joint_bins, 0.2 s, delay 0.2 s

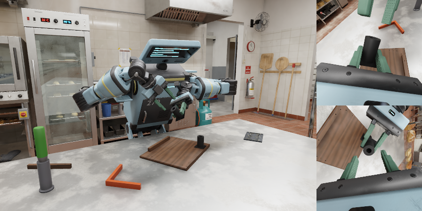R joints 108 52 -53 103 115 -82 -122, 508 -172 264, 1 70 -72, 10 71 69, 58. L joints 119 17 -89 118 30 -60 -138, 507 -116 206, 63 -63 -46, -77 -45 -44, 33. Torso joints 340. Base. Camera 1282 -627 421, -87 45 -19, 46 89 -1

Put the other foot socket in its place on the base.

124 125 126 132 122 134 131 134 128 128 128 128 128 128 128 0 128 128 128 128
